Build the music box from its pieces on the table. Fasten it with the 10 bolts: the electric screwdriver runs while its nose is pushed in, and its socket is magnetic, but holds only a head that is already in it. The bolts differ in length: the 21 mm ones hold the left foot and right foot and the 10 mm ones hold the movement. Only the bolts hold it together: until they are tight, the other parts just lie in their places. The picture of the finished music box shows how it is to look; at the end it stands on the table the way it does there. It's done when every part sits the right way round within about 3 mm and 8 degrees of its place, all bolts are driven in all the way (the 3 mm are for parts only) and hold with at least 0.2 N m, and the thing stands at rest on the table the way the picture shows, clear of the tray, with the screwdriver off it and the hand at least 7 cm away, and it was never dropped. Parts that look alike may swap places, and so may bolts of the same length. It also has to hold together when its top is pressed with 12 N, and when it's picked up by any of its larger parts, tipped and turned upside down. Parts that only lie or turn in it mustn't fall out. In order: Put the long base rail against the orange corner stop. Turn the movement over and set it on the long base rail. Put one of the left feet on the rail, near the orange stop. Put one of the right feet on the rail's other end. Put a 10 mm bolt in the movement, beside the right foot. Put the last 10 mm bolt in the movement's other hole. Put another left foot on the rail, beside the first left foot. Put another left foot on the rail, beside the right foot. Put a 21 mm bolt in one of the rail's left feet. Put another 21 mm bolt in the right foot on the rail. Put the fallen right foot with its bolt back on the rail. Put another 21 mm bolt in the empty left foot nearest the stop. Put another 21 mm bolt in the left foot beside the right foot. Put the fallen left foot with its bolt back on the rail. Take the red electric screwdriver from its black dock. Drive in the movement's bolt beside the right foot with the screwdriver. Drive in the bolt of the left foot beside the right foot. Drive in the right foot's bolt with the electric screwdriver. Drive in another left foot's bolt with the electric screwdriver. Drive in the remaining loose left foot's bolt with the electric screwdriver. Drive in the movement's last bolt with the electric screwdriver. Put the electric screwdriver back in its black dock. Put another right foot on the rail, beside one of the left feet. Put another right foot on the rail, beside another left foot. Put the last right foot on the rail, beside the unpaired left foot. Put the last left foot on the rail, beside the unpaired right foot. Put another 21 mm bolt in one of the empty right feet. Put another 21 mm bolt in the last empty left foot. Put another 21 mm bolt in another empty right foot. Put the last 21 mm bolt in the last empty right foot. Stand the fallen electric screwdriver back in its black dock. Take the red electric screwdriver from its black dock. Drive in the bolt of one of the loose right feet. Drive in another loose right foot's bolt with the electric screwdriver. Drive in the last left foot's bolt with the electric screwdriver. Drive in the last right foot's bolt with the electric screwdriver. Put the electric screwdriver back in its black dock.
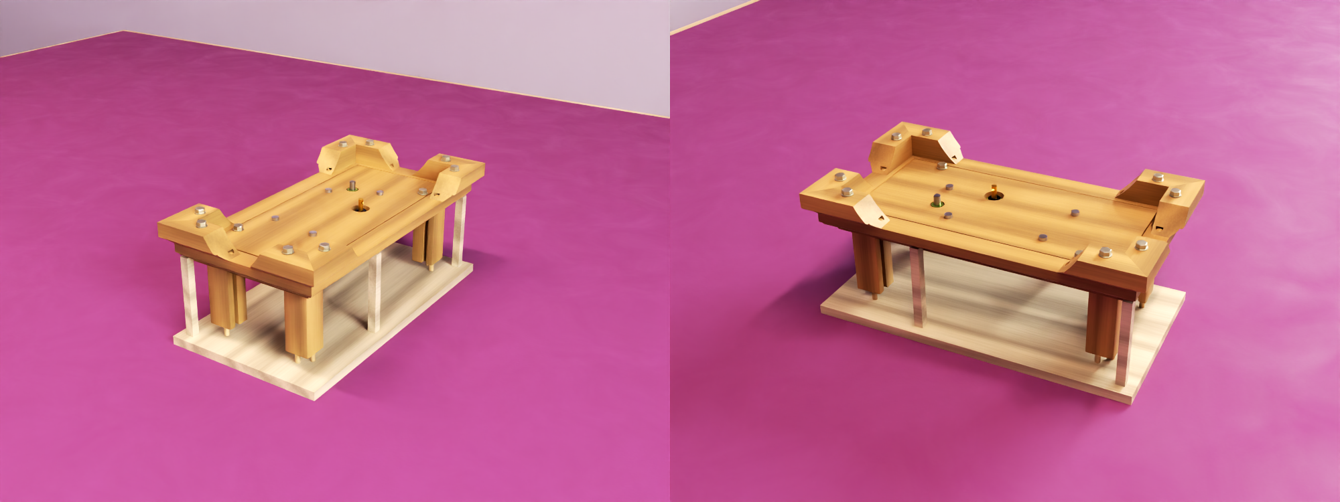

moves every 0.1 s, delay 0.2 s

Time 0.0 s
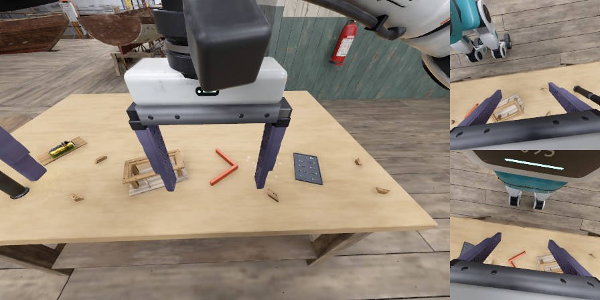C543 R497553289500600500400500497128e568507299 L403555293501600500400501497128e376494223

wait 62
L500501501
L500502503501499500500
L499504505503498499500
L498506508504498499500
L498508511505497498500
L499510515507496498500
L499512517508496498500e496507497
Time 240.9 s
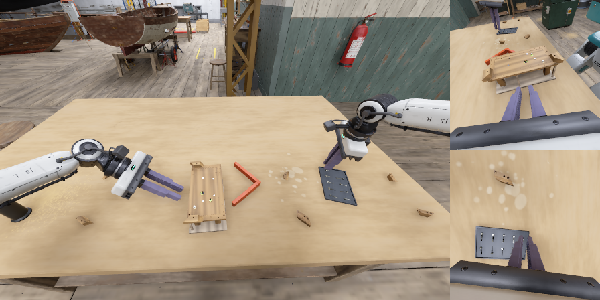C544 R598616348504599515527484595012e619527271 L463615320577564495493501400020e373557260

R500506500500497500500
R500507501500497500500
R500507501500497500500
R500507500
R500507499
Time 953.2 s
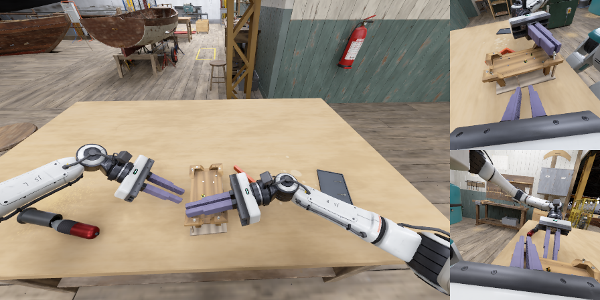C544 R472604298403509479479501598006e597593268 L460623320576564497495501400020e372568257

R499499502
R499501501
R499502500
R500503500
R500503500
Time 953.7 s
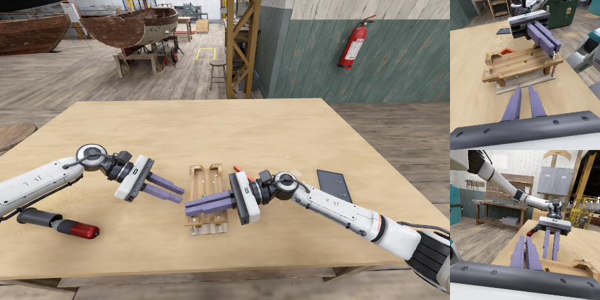C544 R471604299403509479479501598006e597592268 L460623320576564497494501400020e373568257

hold
hold
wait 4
R501502501
R501501501
R500499500
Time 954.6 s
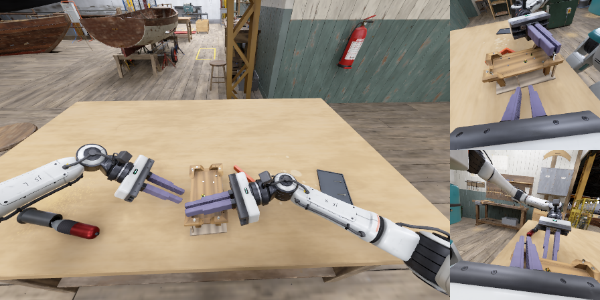C544 R471604299403509479479501598006e596593268 L460623320576564497495501400020e373568257

R500497500
R500496500
R500497500
hold
hold
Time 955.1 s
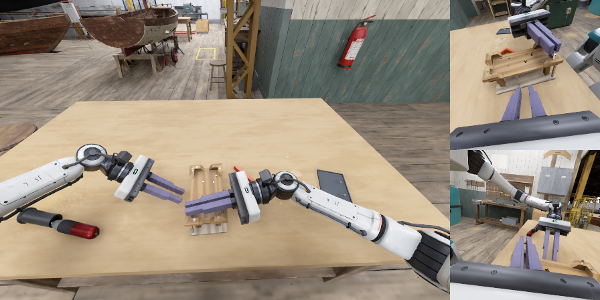C544 R471603299403509479479501598006e597592268 L460623320576564497494501400020e373568257

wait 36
R500501500501500500500
R501502500
R501502499501500500500
R501502500501500500500
R500502500
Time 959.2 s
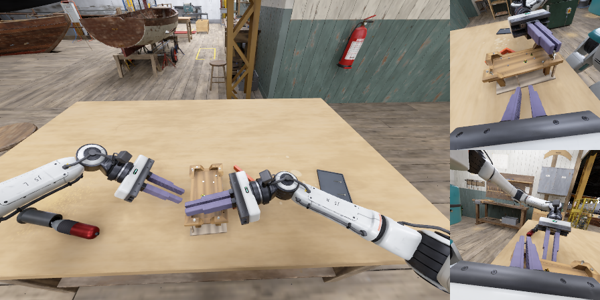C544 R472603298403509479479499598006e597592268 L460623320576564497495501400020e373568257

R500502500
R500503500
R500503500
R500504500
hold
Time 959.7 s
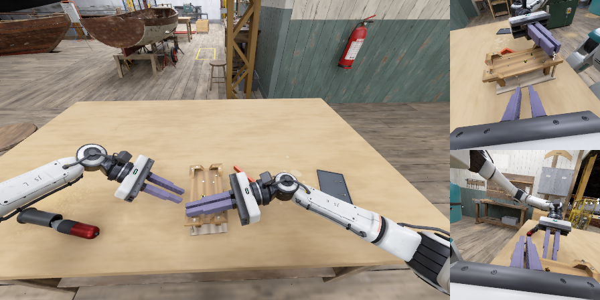C544 R472604298403509479479499598006e597593268 L460623320576564497495501400020e373568257

hold
hold
R500505500
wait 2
R500503500
R500500500
R500498500
R499498500
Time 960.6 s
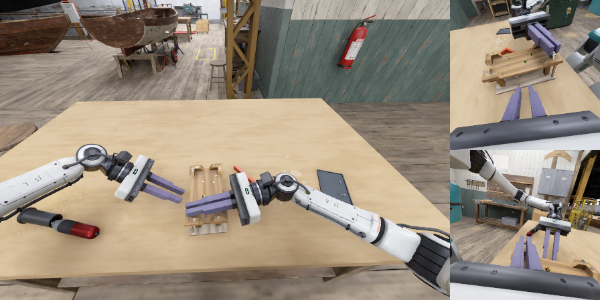C544 R472604299403509479479499598006e597593268 L460623320576564497495501400020e372568257

hold
R499501500
R500503500
R500503500
R500503500
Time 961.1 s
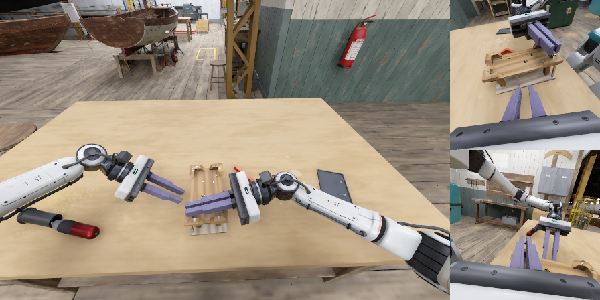C544 R471604298403510479479499598006e597593268 L460623320576564497494501400020e373568257

hold
hold
hold
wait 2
R501500500
R501498500
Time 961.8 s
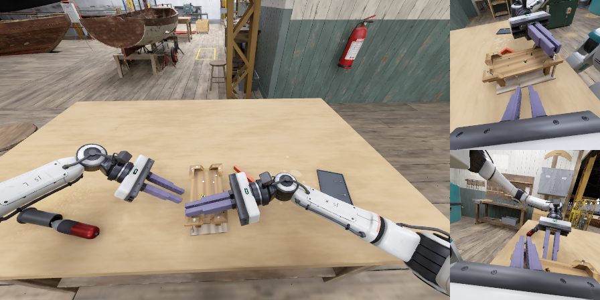C544 R471604298403509479479499598006e597593268 L460623320576564497495501400020e373568257

hold
hold
R500501501
R500502501
R500503500
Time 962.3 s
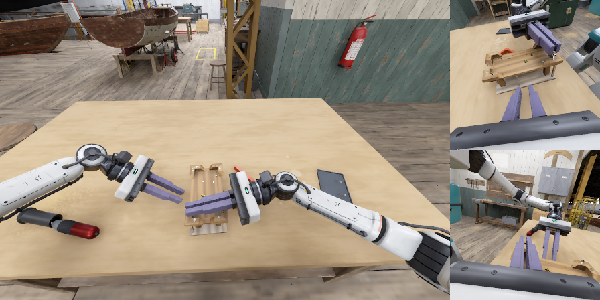C544 R472604299403510479479499598006e597592268 L460623320576564497494501400020e373568257

R500503500
hold
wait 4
R500501500
R500499500
R501498499
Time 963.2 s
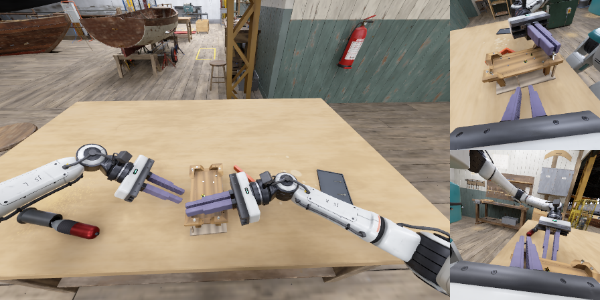C544 R472604299403509479479499598006e597593268 L460623320576564497495501400020e372568257

hold
R500500499
R500502500
R500503500
R500503500
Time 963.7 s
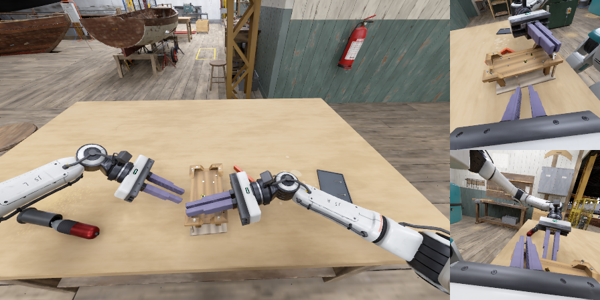C544 R472604298403510479479499598006e597592268 L460623320576564497494501400020e373568257

hold
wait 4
R500502500
R500500500
R500498500
hold
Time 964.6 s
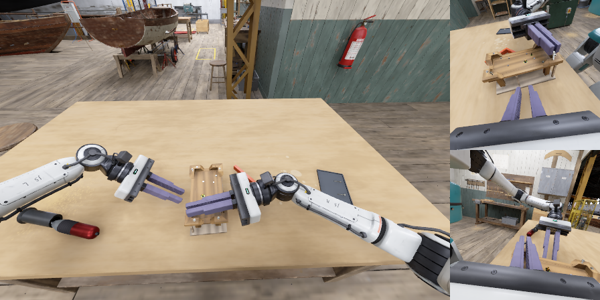C544 R472604298403509479479499598006e597593267 L460623320576564497495501400020e372568257

R499499500
R499501500
R500502500
R500503500
R500503500
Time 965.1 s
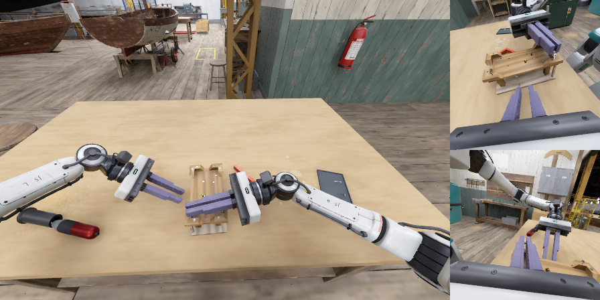C544 R472604298403510479479499598006e597593268 L460623320576564497494501400020e373568257

hold
hold
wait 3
R500501500
R500499500
R500498500
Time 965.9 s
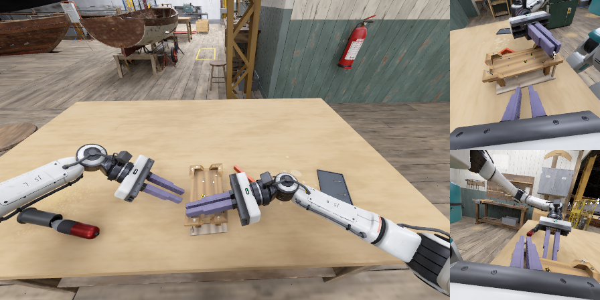C544 R472604298403509479479499598006e597593267 L460623320576564497495501400020e373568257

R499498501
R499500501
R499502500
R500503500
R500503500
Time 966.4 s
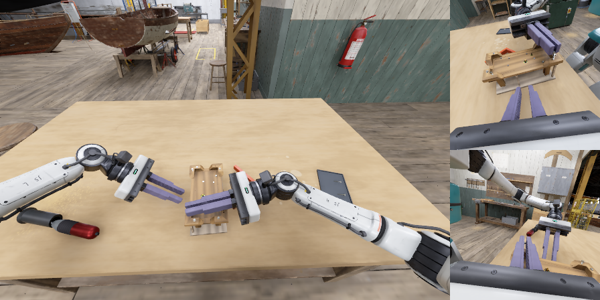C544 R471604298403510479479499598006e597593268 L460623320576564497494501400020e373568257

hold
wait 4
R500502500
R500500500
R501498500
R502498500
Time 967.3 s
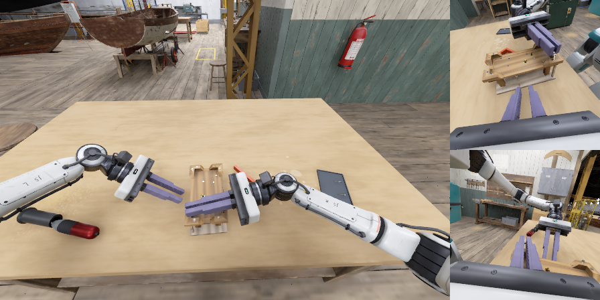C544 R471604298403509479479499598006e597593268 L460623320576564497495501400020e373568257

hold
R501501500
R500502500
R500503500
R500503500
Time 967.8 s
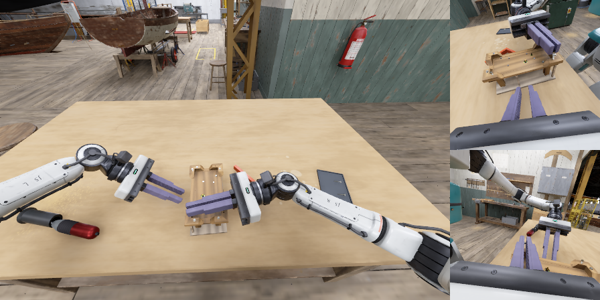C544 R472604298403510479479499598006e597593267 L460623320576564497494501400020e373568257

hold
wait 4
R500501500
R500499500
R499498500
R498498501
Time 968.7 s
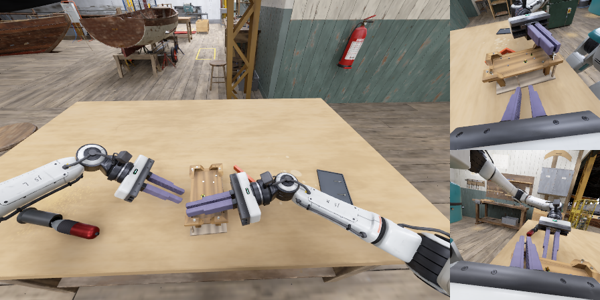C544 R472604299403509479479499598006e597593267 L460623320576564497495501400020e372568257

R498500501
R500502500
R500503500
R500503500
R500503500
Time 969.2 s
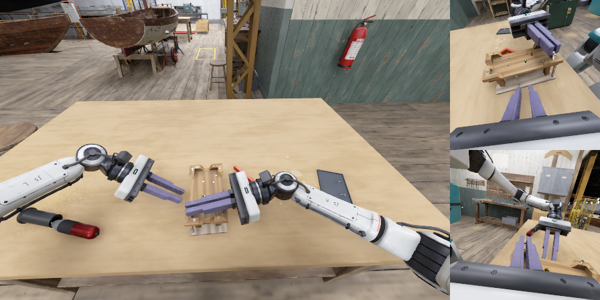C544 R472604299403509479479499598006e597593268 L460623320576564497494501400020e373568257

hold
hold
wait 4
R500502500
R500500500
R500498500
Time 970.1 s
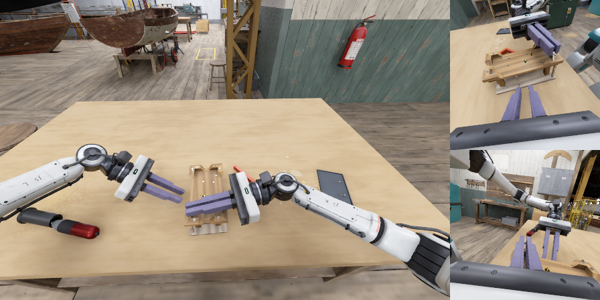C544 R471604299403509479479499598006e596593268 L460623320576564497495501400020e373568257

R500497500
R500497500
R500498500
hold
hold
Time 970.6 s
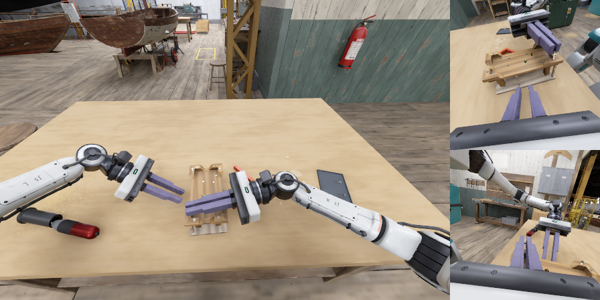C544 R471603299403510479479499598006e597592268 L460623320576564497494501400020e373568257

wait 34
R500500500501500500500
R500500500502500501500
R500501500503500501500
R501502500503500501500
R501502500503500501500
R500502500
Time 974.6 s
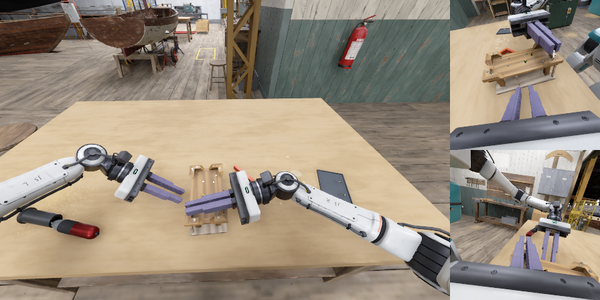C544 R472603299403509480479495598006e597593267 L460623320576564497495501400020e373568257

R500502500
R500503500
R500503500
R500504501
hold
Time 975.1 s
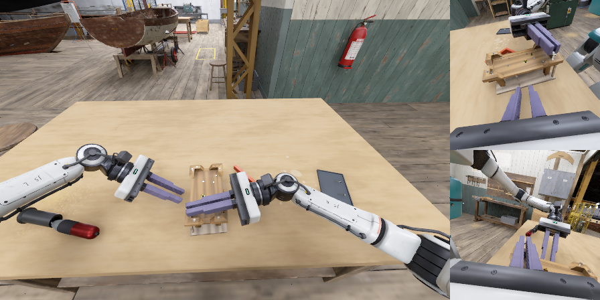C544 R472604299402508480479493598006e596594267 L460623320576564497495501400020e373568257

hold
hold
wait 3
R500503500
R500500500
R501498501e504494504
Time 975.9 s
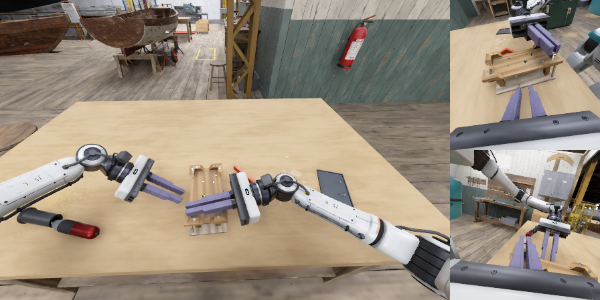C544 R471604299402508480479493598006e596594267 L460623320576564497495501400020e372568257

hold
R500500500
R500502500
R500503500
R500503500
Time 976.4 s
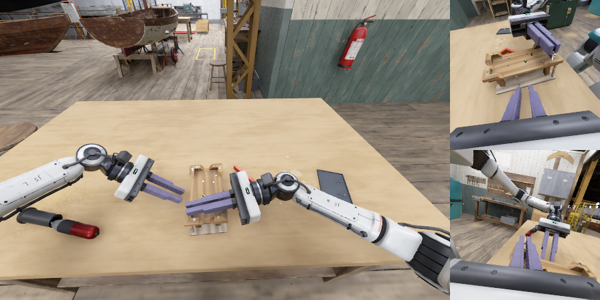C544 R472604299402509480479493598006e597593268 L460623320576564497494501400020e373568257

hold
hold
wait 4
R500501500
R500499500
R499498500
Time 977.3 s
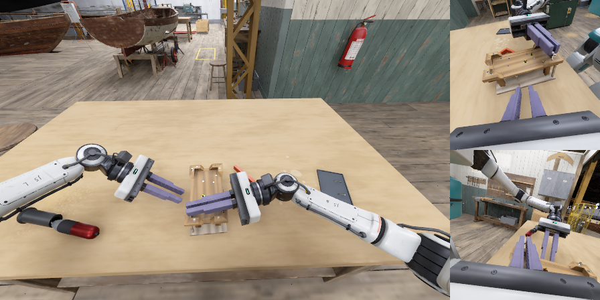C544 R472604299402508480479493598006e597593267 L460623320576564497495501400020e372568257

hold
R499501500
R500502500
R500503500
R500503501
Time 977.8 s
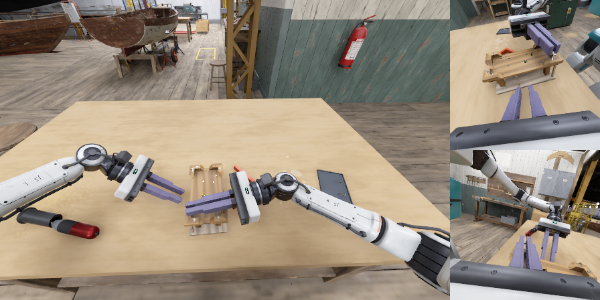C544 R472604299402509480479493598006e597593268 L460623320576564497495501400020e373568257

hold
hold
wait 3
R500502500
R500499500
R500498500
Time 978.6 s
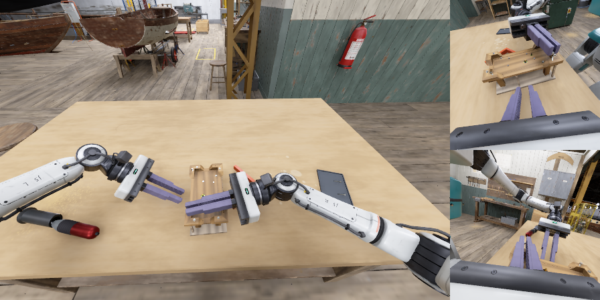C544 R471604299402508480479493598006e596593268 L460623320576564497495501400020e372568257

R501498500
R502500499
R501501499
R500502500
R500503501
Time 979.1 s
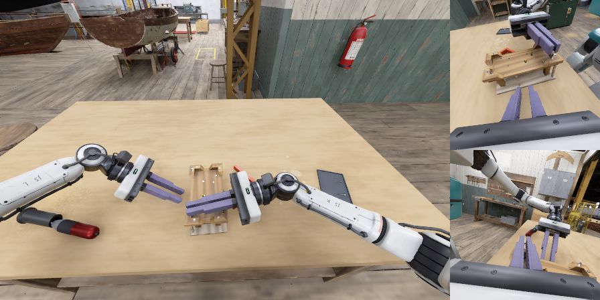C544 R472604299402509480479493598006e597593267 L460623320576564497494501400020e373568257

R500503500
hold
hold
hold
hold
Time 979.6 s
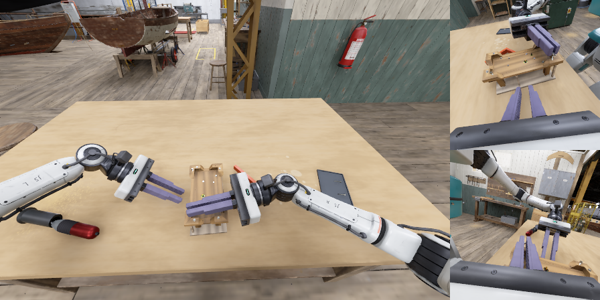C544 R472605299402509480479493598006e597593267 L460623320576564497495501400020e373568257

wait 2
R500501500
R500503500500500500509
R500505500
R500505500
R500504500
R500503500
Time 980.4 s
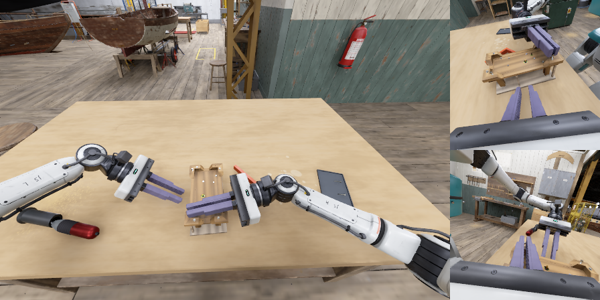C544 R472606299402509480479493598006e596594267 L460623320576564497495501400020e373568257

hold
R500502501
R500502501
R500501500
hold
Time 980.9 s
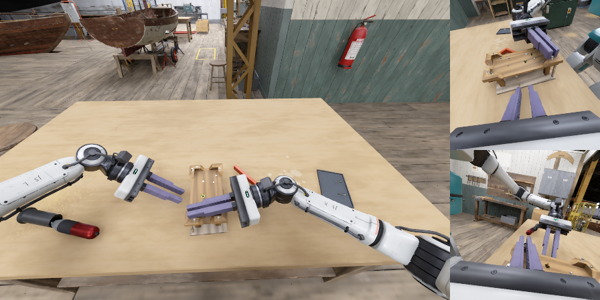C544 R472607299402509480479493598007e596594266 L460623320576564497495501400020e372568257

R500501500
hold
R500501500500500500515
R499501500500500500504
hold
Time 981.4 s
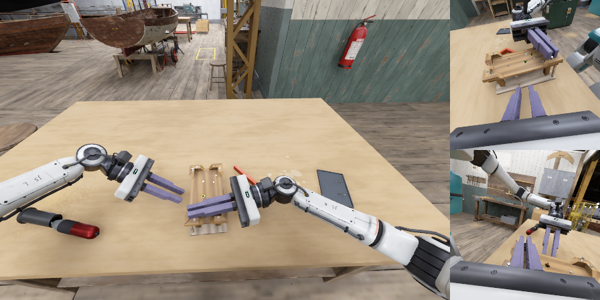C544 R472607299402509480479493598007e596594266 L460623320576564497495501400020e372568257

hold
hold
hold
hold
hold
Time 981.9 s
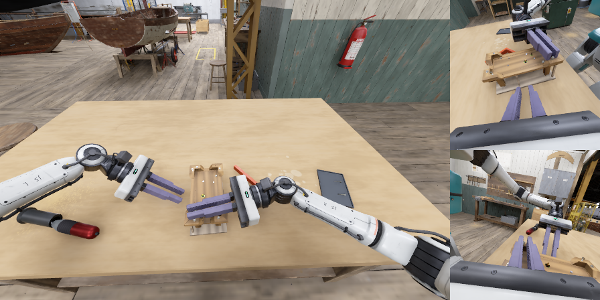C544 R472608299402509480479493598011e596594266 L460623320576564497495501400020e373568257

hold
hold
hold
hold
hold
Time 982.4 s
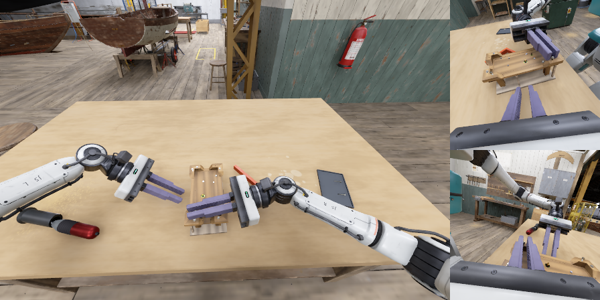C544 R472608299402509480479493598011e596594266 L460623320576564497495501400020e373568257

hold
hold
hold
hold
hold
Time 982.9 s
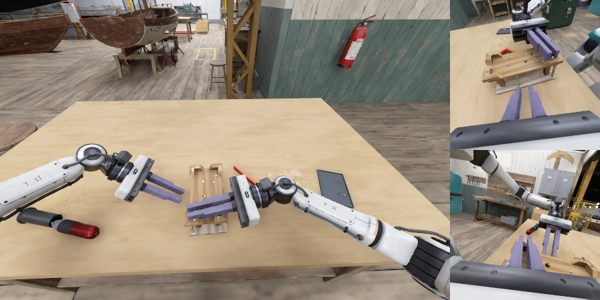C544 R472608299402509480479493598011e596594266 L460623320576564497495501400020e373568257

hold
hold
hold
hold
hold
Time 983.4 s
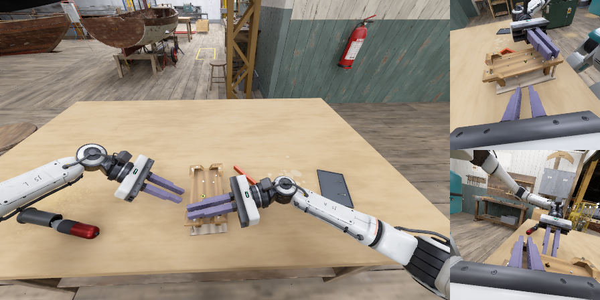C544 R472608299402509480479493598011e596594266 L460623320576564497495501400020e373568257

hold
hold
hold
hold
hold
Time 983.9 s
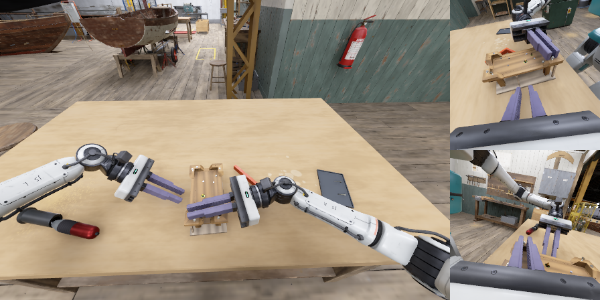C544 R472608299402509480479493598011e596594266 L460623320576564497495501400020e373568257

hold
hold
hold
hold
hold
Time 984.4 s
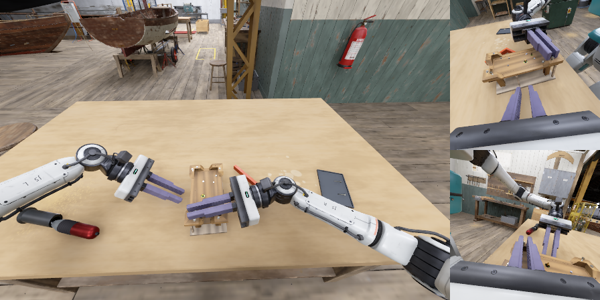C544 R472608299402509480479493598011e596594266 L460623320576564497495501400020e373568257

hold
hold
hold
hold
hold
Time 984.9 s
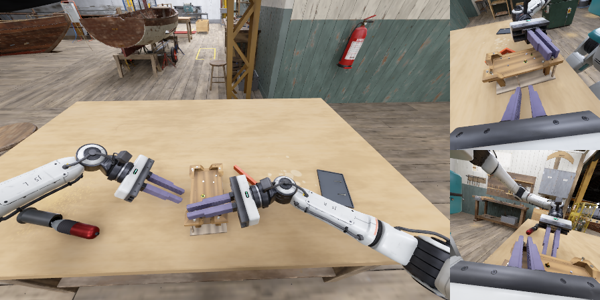C544 R472608299402509480479493598011e596594266 L460623320576564497495501400020e373568257

hold
hold
hold
hold
hold
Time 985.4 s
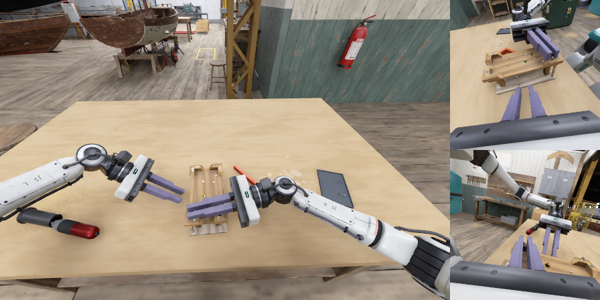C544 R472608299402509480479493598011e596594266 L460623320576564497495501400020e373568257

hold
hold
hold
hold
hold
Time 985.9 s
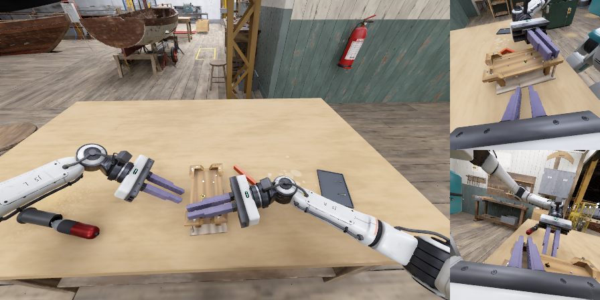C544 R472608299402509480479493598011e596594266 L460623320576564497495501400020e373568257

hold
hold
hold
hold
hold
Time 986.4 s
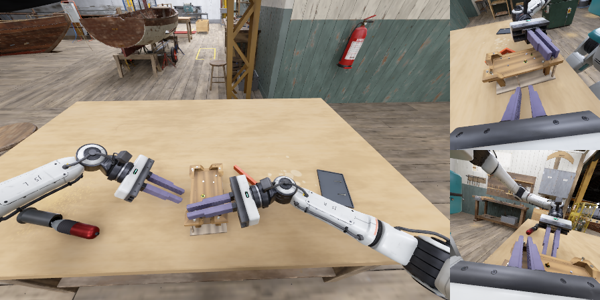C544 R472608299402509480479493598011e596594266 L460623320576564497495501400020e373568257

hold
hold
hold
R501499500
R501498500
R500497500
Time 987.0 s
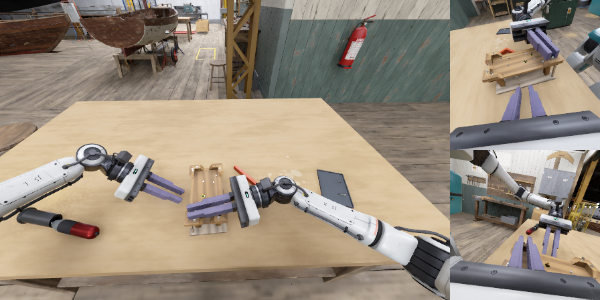C544 R472607299402509480479493598011e596594266 L460623320576564497495501400020e373568257

R500495500
R500493500
R500491500
R500489500500500499500
R502488501498500498516
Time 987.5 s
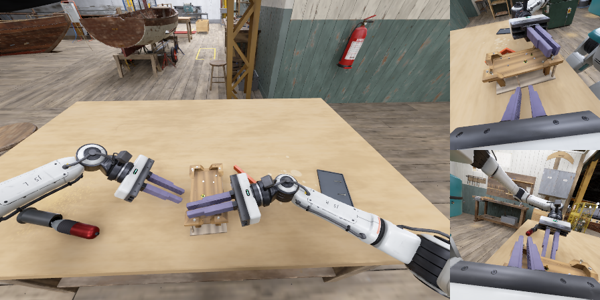C544 R472604299402509480479493598011e597593267 L460623320576564497495501400020e373568257

R506488502495501497500
R511491504492501495500
R516495504489502493500
R520498506486503491500
R521499506485503490500
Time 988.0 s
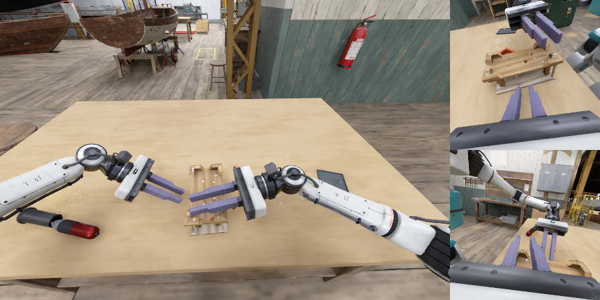C544 R477599300403515480481506598027e602586269 L460623320576564497495501400020e373568257

R521500506485503490500
R521501507485503490500
R521501507485504490500
R520501506485505490500
R520501507485505490500
